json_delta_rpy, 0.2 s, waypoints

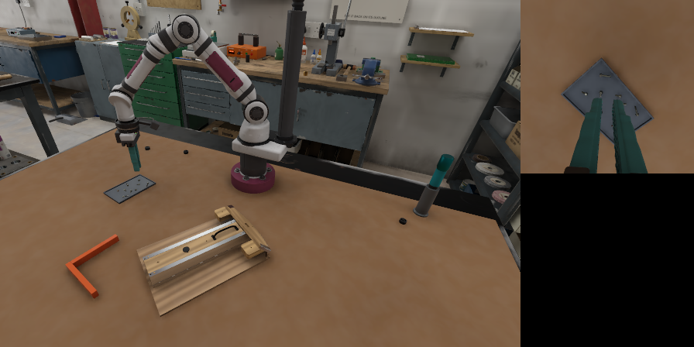R 217 -349 91, 1 -2 -100, 85 53 0, 12. Camera 785 336 599, -78 -30 -55, -39 92 4

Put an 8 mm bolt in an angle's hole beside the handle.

{"arm": {"position": {"x": -5.0, "y": -9.1, "z": -26.8}, "rotation": {"roll": -0.3, "pitch": -0.1, "yaw": -5.6}}}
